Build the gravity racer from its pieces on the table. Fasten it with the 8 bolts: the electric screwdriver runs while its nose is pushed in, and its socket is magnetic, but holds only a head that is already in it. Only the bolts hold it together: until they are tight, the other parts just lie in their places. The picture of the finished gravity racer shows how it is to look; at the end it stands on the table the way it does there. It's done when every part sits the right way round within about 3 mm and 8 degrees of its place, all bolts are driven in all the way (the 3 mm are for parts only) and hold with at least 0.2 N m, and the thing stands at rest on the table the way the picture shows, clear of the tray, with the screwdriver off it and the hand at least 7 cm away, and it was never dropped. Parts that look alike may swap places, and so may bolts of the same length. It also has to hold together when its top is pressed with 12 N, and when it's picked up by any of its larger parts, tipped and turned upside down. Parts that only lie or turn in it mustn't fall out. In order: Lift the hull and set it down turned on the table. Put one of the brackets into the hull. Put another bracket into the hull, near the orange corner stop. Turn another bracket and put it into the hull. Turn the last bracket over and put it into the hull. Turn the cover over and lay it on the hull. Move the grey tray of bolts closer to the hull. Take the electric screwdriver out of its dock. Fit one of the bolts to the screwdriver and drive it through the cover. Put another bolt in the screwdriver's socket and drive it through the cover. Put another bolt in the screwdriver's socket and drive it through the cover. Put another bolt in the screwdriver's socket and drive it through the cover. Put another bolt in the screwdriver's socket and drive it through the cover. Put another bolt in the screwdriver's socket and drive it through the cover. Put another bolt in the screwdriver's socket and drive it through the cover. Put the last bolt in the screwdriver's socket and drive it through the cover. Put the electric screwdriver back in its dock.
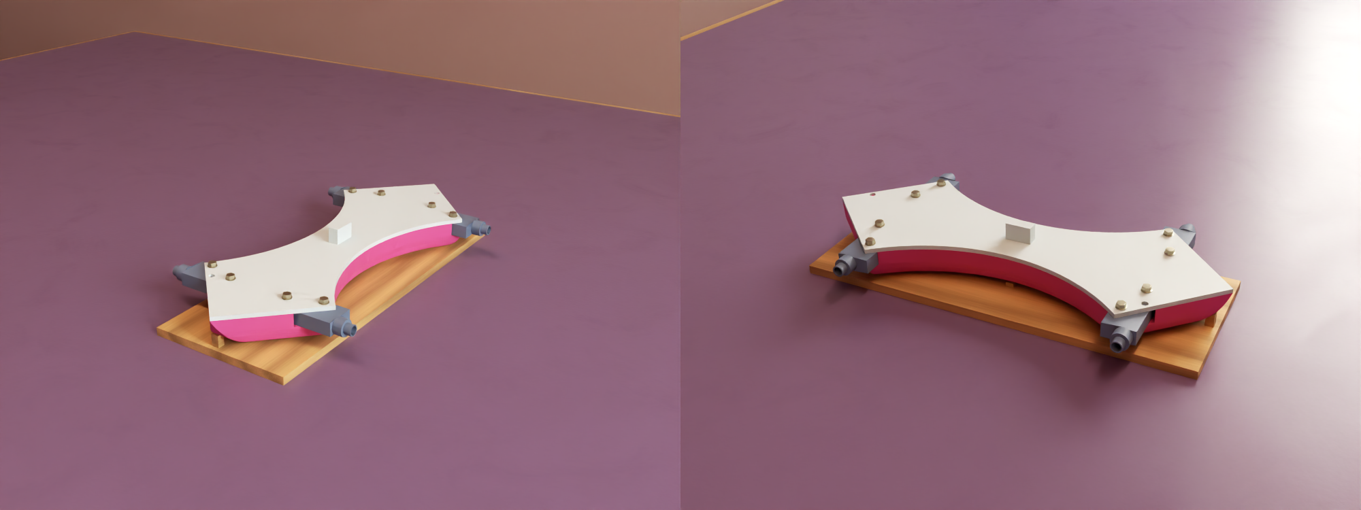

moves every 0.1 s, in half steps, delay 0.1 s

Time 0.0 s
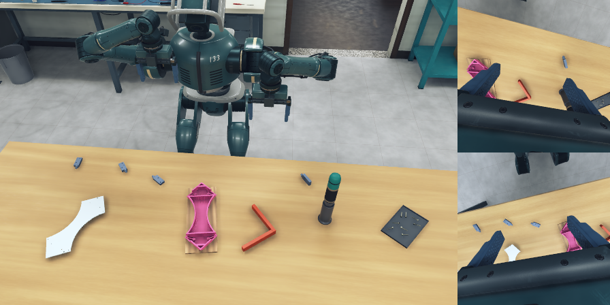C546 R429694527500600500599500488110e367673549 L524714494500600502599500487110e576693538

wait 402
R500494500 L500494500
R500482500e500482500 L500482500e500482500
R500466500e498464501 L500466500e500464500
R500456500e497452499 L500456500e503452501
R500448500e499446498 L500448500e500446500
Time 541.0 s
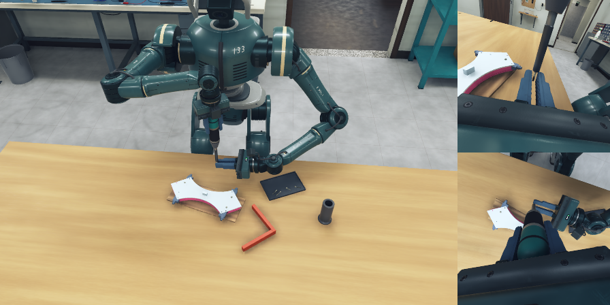C546 R476722491501600501593499537036e402677495 L477765491401509514514500599009e590741524

R488498492 L516498497
R475500482 L514496496
R453500466 L498496490499500494500
R434500452 L481496480498500486503
R425500445 L456494462495502472503
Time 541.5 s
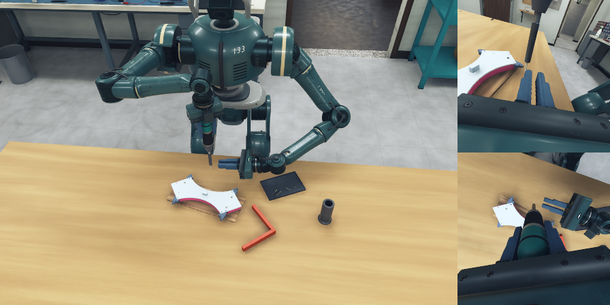C546 R468723485501600500593499537036e397678497 L478764489402512514514499599009e592740524

R425500445 L439496448494502461503
R423500441 L433500439495500457497e447434379
R423504441499500503500 L435508439494500455500
R433508450 L437514440494500455500
R447512462 L443520444494498459500
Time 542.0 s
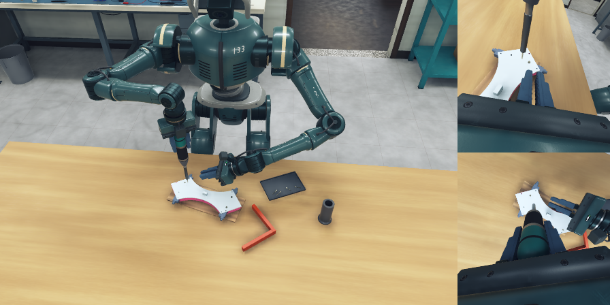C546 R447724469500600500593500537036e384681505 L462765474413548514516500599007e579727497

R468514477500500500500 L459526459495498472500
R485516491 L478532479497498484500
R497514499 L492530492
R502510499 L498524496499500498505
L500516500
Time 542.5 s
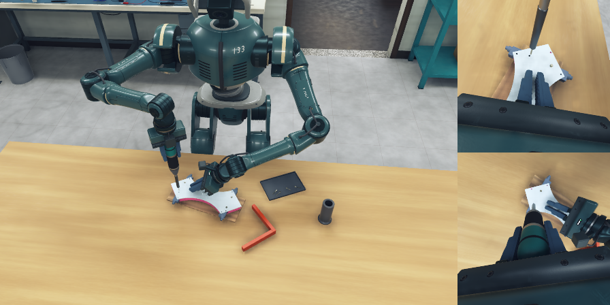C546 R441729465500600501593500537036e381683507 L454772467423563512515500599008e564720486

L501510502
hold
R500498500
L503510501501500497497
hold
hold
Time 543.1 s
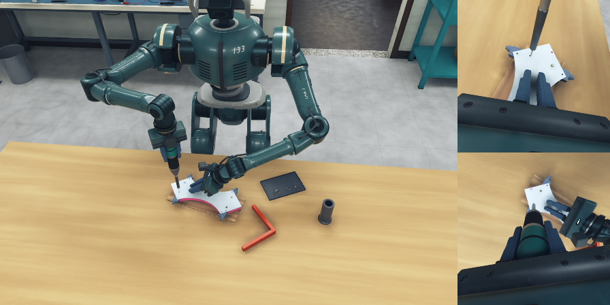C546 R441729465500600500593500537036e381684507 L454772466423563511515500599008e563721487

hold
hold
hold
hold
hold
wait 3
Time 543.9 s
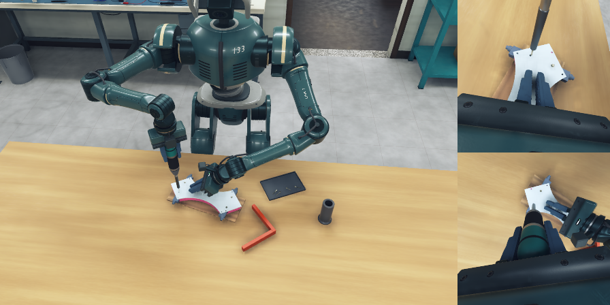C546 R441729465500600500593500537036e381684507 L454772466423563511515500599008e563721487

hold
hold
hold
hold
hold
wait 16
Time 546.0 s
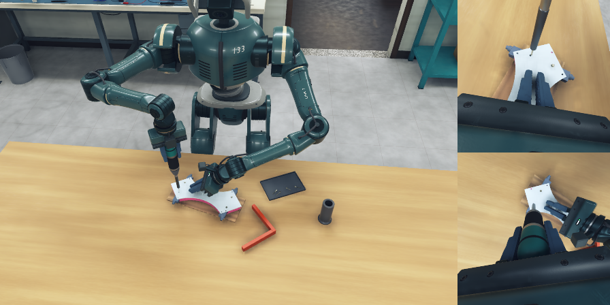C546 R441729465500600500593500537036e381684507 L454772466423563511515500599008e563721487

hold
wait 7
R497502499
R497504497
hold
R499500498
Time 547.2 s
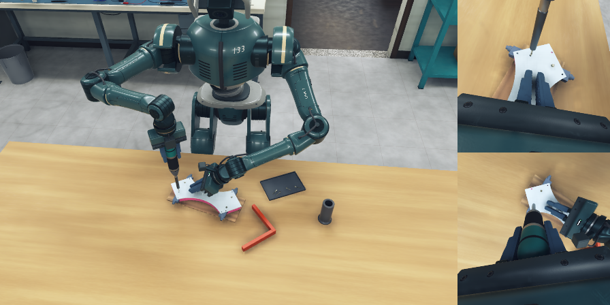C546 R441730465500600500593500537036e381684507 L454772466423563511515500599008e563721487

R500502500
R500502500
R500502500
R500502500
R500502500
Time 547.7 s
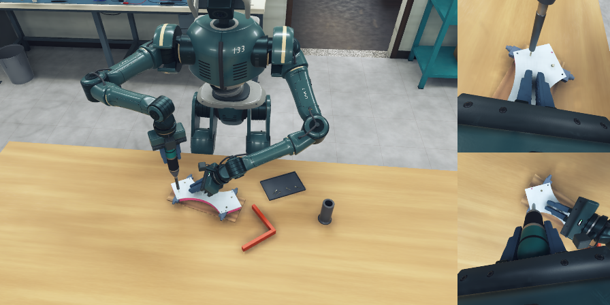C546 R441731465500600500593500537036e381684507 L454772466423563511515500599008e563721487

R500502500
R499506498
R499508498
R497506499
R498504501
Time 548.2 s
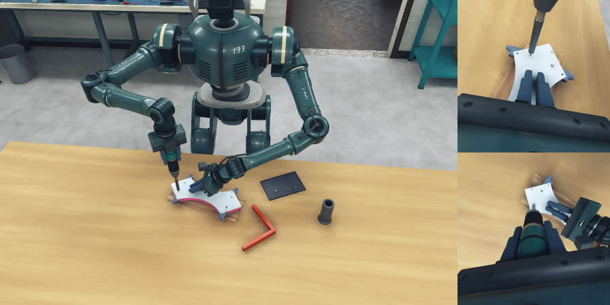C546 R441733465500600501593500537036e381685507 L454772466423563511515500599008e563721487

R500502500
hold
hold
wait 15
R499502498
R499508498
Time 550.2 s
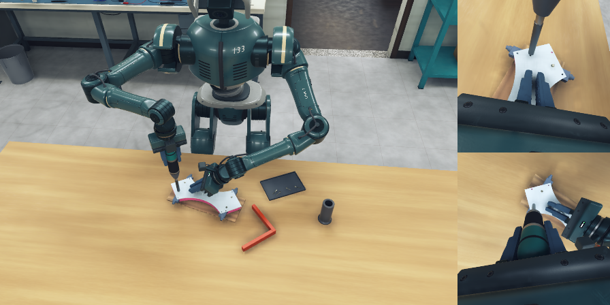C546 R441734465500600500593500537036e381686507 L454772466423563511515500599008e563721487

R500512500
R500514500
hold
hold
hold
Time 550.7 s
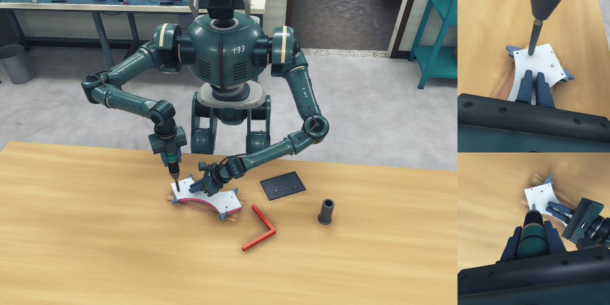C546 R441735465500600500593500537036e381686507 L454772466423563511515500599009e563721487

R497510499
R497512499
hold
R500510500
hold
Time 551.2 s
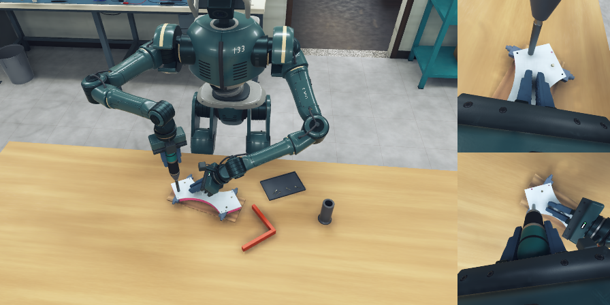C546 R441735465500600501593500537036e381686508 L454772466423563511515500599009e563721487

hold
R497512499
hold
hold
hold
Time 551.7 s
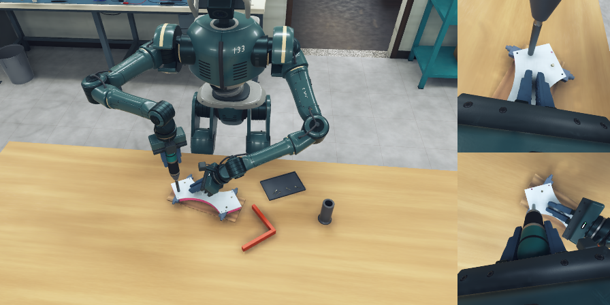C546 R441735465500600501593500537036e381687507 L454772466423563511515500599009e563721487

hold
R500512500
hold
hold
hold
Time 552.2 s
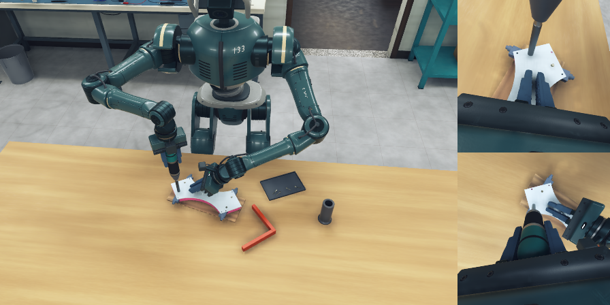C546 R441735465500600500593500537036e381687507 L454772466423563511515500599009e563721487

hold
R498512501
hold
hold
R499512498
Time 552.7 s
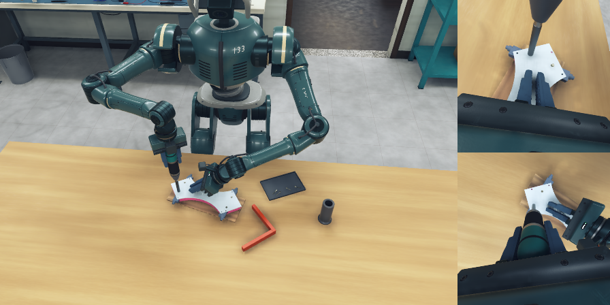C546 R441735465500600500593500537036e381687508 L454772466423563511515500599009e563721487

hold
hold
R498512501
hold
hold
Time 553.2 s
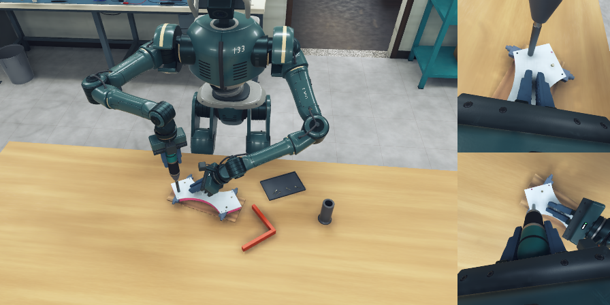C546 R441736465500600500593500537036e381687507 L454772466423563511515500599009e563721487

hold
R499512498
hold
R498512501
R498512501
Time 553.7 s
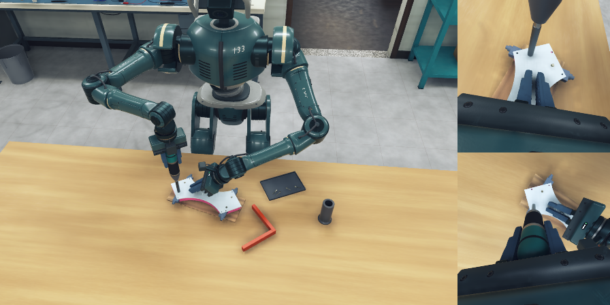C546 R441736465500600501593500537036e381687507 L454772466423563511515500599008e563721487

hold
hold
R500512500
hold
hold
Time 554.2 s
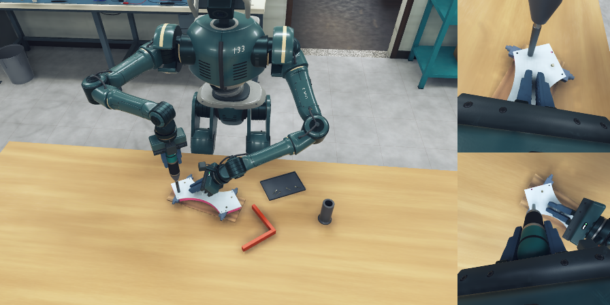C546 R441736465500600500593500537036e381687507 L454772466423563511515500599009e563721487

R497512499
hold
hold
R500512500
hold
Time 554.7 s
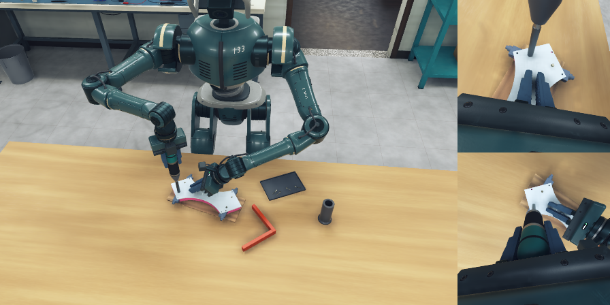C546 R441736465500600501593500537036e381687507 L454772466423563511515500599009e563721487

hold
R498512501
hold
hold
R499512498
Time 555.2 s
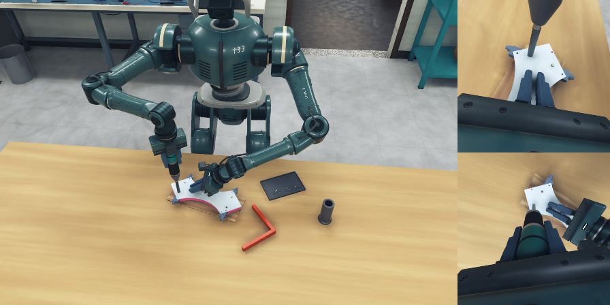C546 R441736465500600500593500537036e381687508 L454772466423563511515500599008e563721487

hold
hold
R498514501
hold
hold
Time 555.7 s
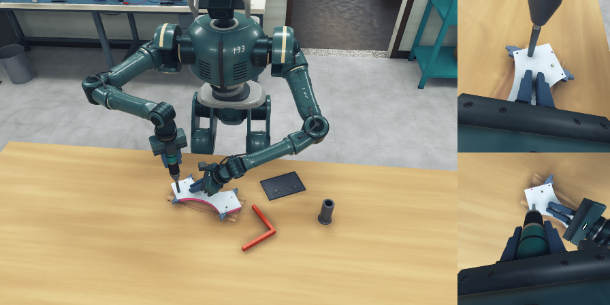C546 R441736465500600500593500537036e381687507 L454772466423563511515500599009e563721487

hold
Re504562500
hold
hold
hold
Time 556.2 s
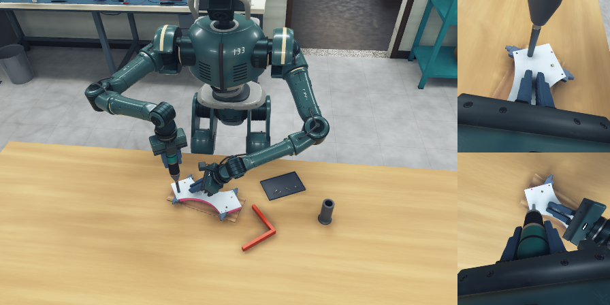C546 R441736465500600500593500537036e381694507 L454772466423563511515500599008e563722486

hold
hold
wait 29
R499512498
R500508500
R500504500
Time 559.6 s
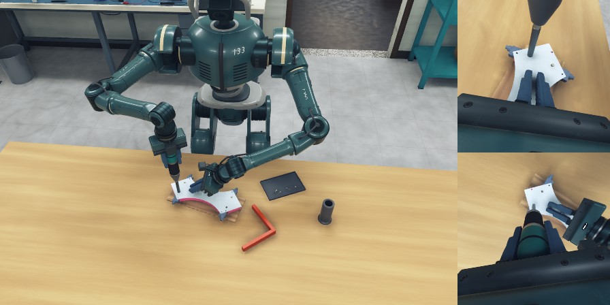C546 R441736465500600501593500537036e381694507 L454772466423563511515500599009e563722486

R500496500
R499488498
R499484498
R500476500
R500480500 L503504503
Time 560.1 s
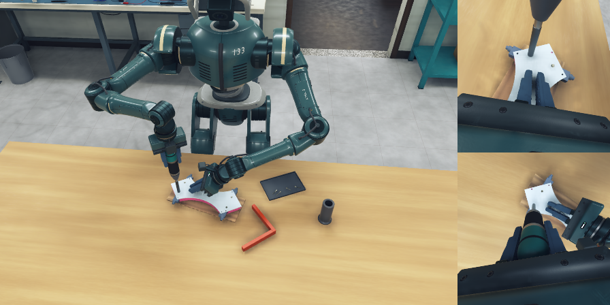C546 R441734465500600501593500537036e382693507 L454772466423563512515500599009e563722486

R500484500e498482501 L506496504
R500484500e498474501 L512482502498502496500
R506478504 L525468502493504494500e523476492
R520472517e506480493 L549474503489510489500
R539466531e511464491 L573482504484516483503
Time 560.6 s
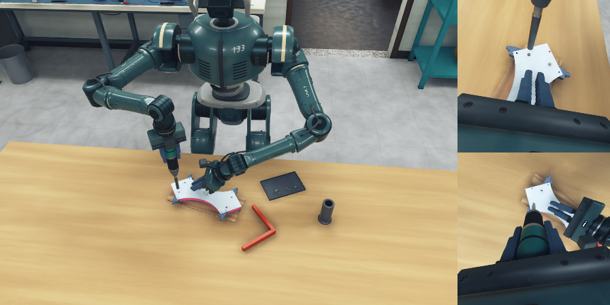C546 R441729465500600500593500537036e382689507 L457769467425565511517502599009e566718486

R561468546 L588488504480518478500e554456505
R577482559e536482476 L597498504479520476500
R581486559e540464476 L597502504481522476500
R582478561e546452476 L597496502478524474500
R579482564 L599502503480526474500
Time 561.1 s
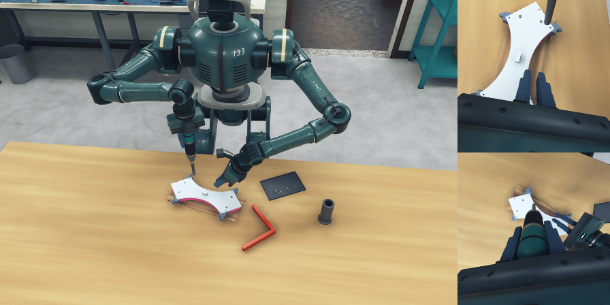C546 R458723477500600500593500537036e389681501 L480766467441580510535514593012e581708488

R573488558 L605508501485526474503
R554490540 L603508502485526474500
R534492525 L600506505485526474500e540470527
R515494511 L601506503486526473500
R503498503 L601510498488526472500
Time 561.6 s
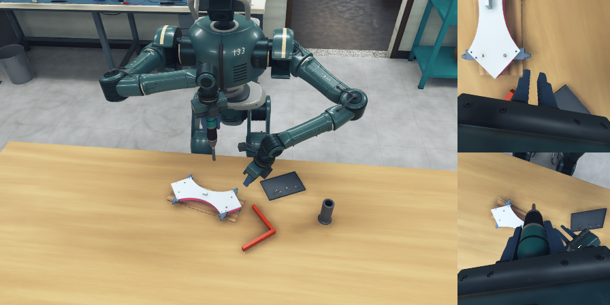C546 R475720490499600501593500537036e402676496 L508767468464593506560518578015e594700495

L602514500491526473500
L603516502493528473505
L600516501493526473500
L591514500494524476500
L567510500497518482500
